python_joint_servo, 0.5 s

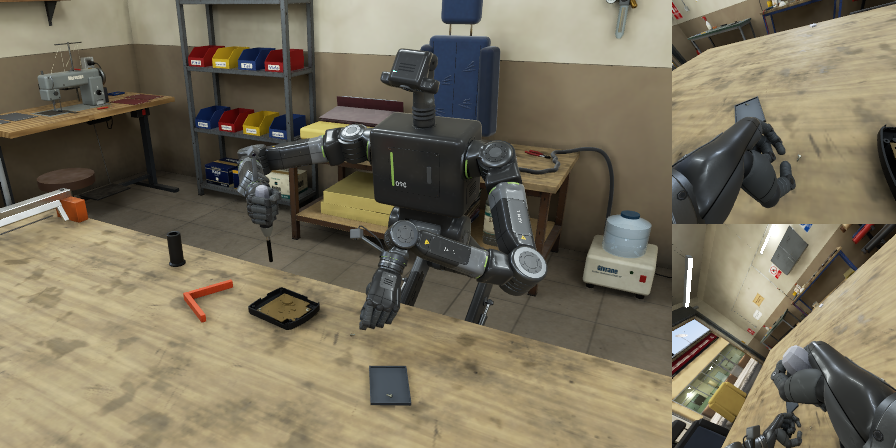R joints 73 65 -65 111 139 -8 31, 549 -134 268, 5 100 0, 100 -5 0, 0, tips 35 66 101, 20 37 69, 5 35 69, -9 31 66, -21 29 64. L joints 58 28 -54 107 21 -88 91, 573 90 27, 17 -34 -93, -88 -47 1, 3, tips 18 -34 106, 18 -61 108, 7 -43 74, -10 -40 66, -21 -39 59. Torso joints 183. Base. Camera 1522 623 734, -78 -49 -39, -53 85 -2
right.servo_j([1.275, 1.139, -1.135, 1.932, 2.430, -0.148, 0.548])
right.gripper.move(0.000)
right.move_thumb(0.035, 0.066, 0.101)
right.move_index(0.020, 0.037, 0.069)
right.move_middle(0.005, 0.035, 0.069)
right.move_ring(-0.009, 0.031, 0.066)
right.move_little(-0.021, 0.029, 0.064)
left.servo_j([1.015, 0.494, -0.947, 1.871, 0.374, -1.539, 1.584])
left.gripper.move(0.003)
left.move_thumb(0.018, -0.034, 0.106)
left.move_index(0.018, -0.061, 0.108)
left.move_middle(0.007, -0.043, 0.074)
left.move_ring(-0.010, -0.040, 0.066)
left.move_little(-0.021, -0.039, 0.059)
torso.move(0.183)
base.move(0.000, 0.000, 0.000)

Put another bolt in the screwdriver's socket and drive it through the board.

right.servo_j([1.290, 1.142, -1.149, 1.932, 2.425, -0.149, 0.555])
right.move_thumb(0.034, 0.070, 0.100)
right.move_index(0.021, 0.046, 0.055)
right.move_middle(0.005, 0.044, 0.059)
right.move_ring(-0.010, 0.043, 0.051)
right.move_little(-0.022, 0.041, 0.047)
left.servo_j([0.979, 0.419, -0.947, 1.867, 0.229, -1.703, 1.793])
left.gripper.move(0.004)
left.move_thumb(0.018, -0.033, 0.106)
left.move_middle(0.006, -0.043, 0.074)
left.move_ring(-0.010, -0.041, 0.065)
left.move_little(-0.021, -0.039, 0.060)
